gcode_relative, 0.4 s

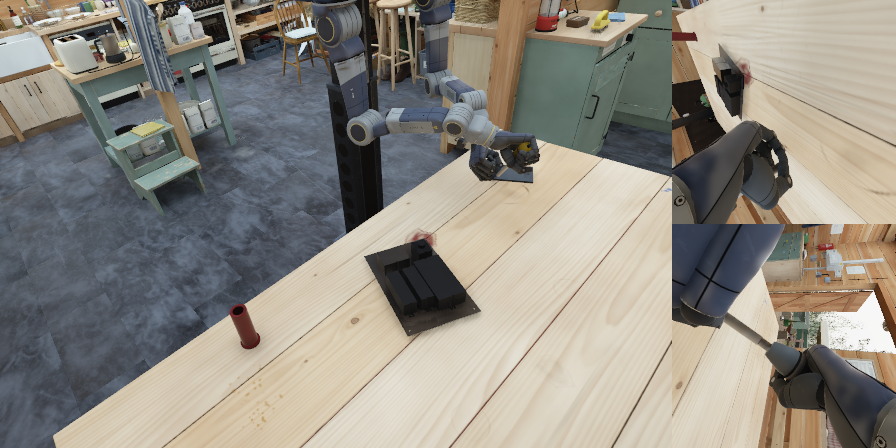R 626 -68 949, 74 -20 -64, 37 92 13, 0, tips 36 63 103, 20 35 71, 6 34 70, -9 31 65, -22 31 61. L 503 7 858, 77 24 -59, 6 89 44, 0, tips 17 -42 106, 20 -51 107, 7 -43 68, -10 -42 60, -22 -40 54. Base. Camera 1006 -996 1562, -63 46 -62, 66 74 -12

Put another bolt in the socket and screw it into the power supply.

T2 G91 G1 X0.0 Y0.0 Z0.0 A0.0 B0.0 C0.0 S3.4
T2 M100 (thumb) -0.4 9.5 3.4
T2 M100 (index) -0.8 -9.6 3.4
T2 M100 (middle) 0.3 0.2 3.4
T2 M100 (ring) 0.0 2.6 2.8
T2 M100 (little) -0.2 0.6 2.6
